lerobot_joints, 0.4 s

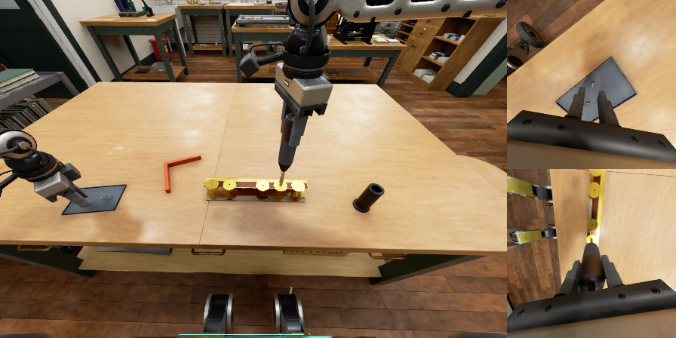R joints 119 27 -105 100 -65 85 -36, 414 -79 247, 1 0 -100, 97 26 1, 37. L joints 109 79 -132 88 -86 67 140, 385 502 36, -1 1 -100, 73 69 0, 24. Torso joints 353. Base. Head 0 48. Camera 118 0 464, 67 0 -74, 0 -100 0
{"right_j1.pos": 118.8, "right_j2.pos": 26.9, "right_j3.pos": -105.2, "right_j4.pos": 100.4, "right_j5.pos": -65.3, "right_j6.pos": 84.6, "right_j7.pos": -36.2, "right_grip.pos": 33, "left_j1.pos": 109.3, "left_j2.pos": 79.3, "left_j3.pos": -132.3, "left_j4.pos": 88.4, "left_j5.pos": -85.7, "left_j6.pos": 67.0, "left_j7.pos": 140.4, "left_grip.pos": 21, "t1.pos": 352.8, "forward.pos": 0.0, "left.pos": 0.0, "turn_left.pos": 0.0, "pan.pos": -0.1, "tilt.pos": 48.0}

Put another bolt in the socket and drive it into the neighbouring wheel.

{"right_j1.pos": 118.4, "right_j2.pos": 27.2, "right_j3.pos": -105.4, "right_j4.pos": 100.7, "right_j5.pos": -65.6, "right_j6.pos": 84.0, "right_j7.pos": -36.2, "right_grip.pos": 24, "left_j1.pos": 109.3, "left_j2.pos": 79.2, "left_j3.pos": -132.3, "left_j4.pos": 88.3, "left_j5.pos": -85.7, "left_j6.pos": 67.0, "left_j7.pos": 140.4, "left_grip.pos": 21, "t1.pos": 352.6, "forward.pos": 0.0, "left.pos": 0.0, "turn_left.pos": 0.0, "pan.pos": 0.0, "tilt.pos": 48.0}
